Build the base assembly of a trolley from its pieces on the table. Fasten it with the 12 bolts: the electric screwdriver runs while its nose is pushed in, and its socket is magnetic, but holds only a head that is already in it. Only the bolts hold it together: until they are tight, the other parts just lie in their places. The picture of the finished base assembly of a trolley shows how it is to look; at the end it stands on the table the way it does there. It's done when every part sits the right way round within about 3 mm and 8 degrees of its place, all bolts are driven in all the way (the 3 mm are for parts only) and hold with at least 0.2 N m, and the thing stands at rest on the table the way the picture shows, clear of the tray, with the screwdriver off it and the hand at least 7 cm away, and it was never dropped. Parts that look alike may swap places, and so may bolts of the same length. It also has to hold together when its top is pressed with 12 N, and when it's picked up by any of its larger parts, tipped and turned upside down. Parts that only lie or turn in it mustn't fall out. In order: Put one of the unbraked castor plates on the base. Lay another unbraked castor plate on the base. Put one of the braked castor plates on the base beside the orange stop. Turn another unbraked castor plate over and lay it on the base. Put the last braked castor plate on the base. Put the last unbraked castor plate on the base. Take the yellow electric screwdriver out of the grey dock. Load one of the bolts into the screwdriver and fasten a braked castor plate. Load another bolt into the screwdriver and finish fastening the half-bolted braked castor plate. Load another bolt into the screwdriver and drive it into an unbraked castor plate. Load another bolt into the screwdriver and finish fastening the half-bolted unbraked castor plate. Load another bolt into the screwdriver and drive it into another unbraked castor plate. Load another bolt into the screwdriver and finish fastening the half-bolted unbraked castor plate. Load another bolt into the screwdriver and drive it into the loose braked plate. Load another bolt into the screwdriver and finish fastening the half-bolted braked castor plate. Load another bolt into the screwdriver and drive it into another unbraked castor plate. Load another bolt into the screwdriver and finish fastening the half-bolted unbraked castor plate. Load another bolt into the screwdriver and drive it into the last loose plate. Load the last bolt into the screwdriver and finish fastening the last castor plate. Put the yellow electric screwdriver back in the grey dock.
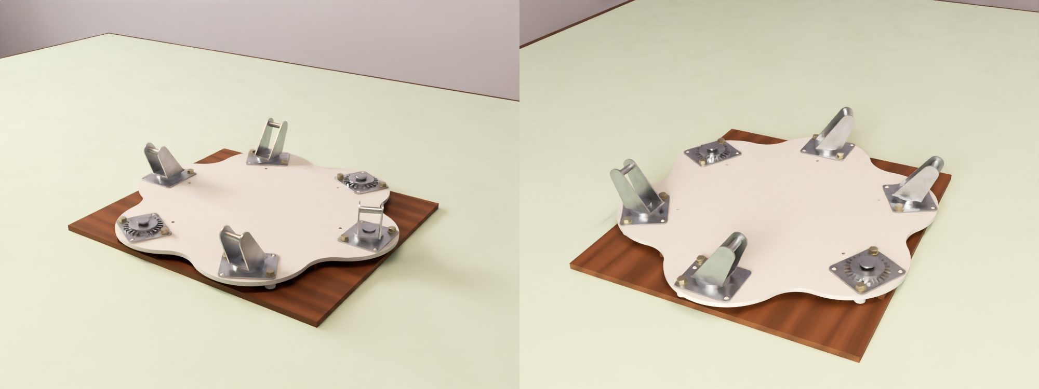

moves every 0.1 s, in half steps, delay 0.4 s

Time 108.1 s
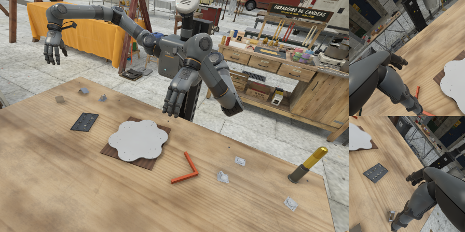C539 R352603485500600499506499400096t517487622i529606623m506607625r482607621e415558566 L512591381499600500547501588096t517513622i529394623m506393625r482393621e583610414

R475508522502494501500
R488504513
hold
hold
hold
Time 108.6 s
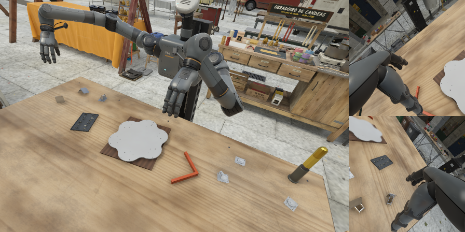C539 R336608499500600499520499402096t517487622i529606623m506607625r482607621e407566558 L512591381499600500547501588096t517513622i529394623m506393625r482393621e583610414

hold
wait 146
R500492500e500490500 L500492500
R500478500e500474500 L500478500
R500464500e500460500 L502464501e500464500
R502452501e500452500 L502454501e500454500
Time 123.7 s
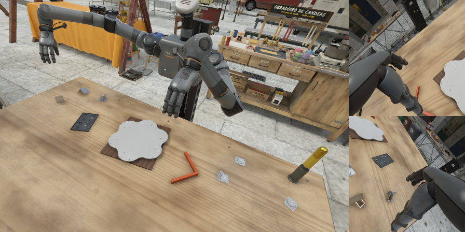C539 R334609501500600499521499402096t517487622i529606623m506607625r482607621e407568557 L512591381499600500547501588096t517513622i529394623m506393625r482393621e583610414

R502444501e502444501 L500444500e500446500
R500442500e500442500 L500442500e500442500
R500446500e499446502 L500448500e501446502
R500458500e499456504 L500458500e501456504
R500472500e499468504 L499470502
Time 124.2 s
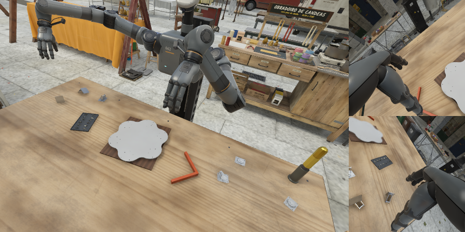C539 R335600501500600499521499402096t517487622i529606623m506607625r482607621e407557556 L512582381499600500547501588096t517513622i529394623m506393625r482393621e583599414

R500488500 L499486502
L500498500
hold
hold
hold
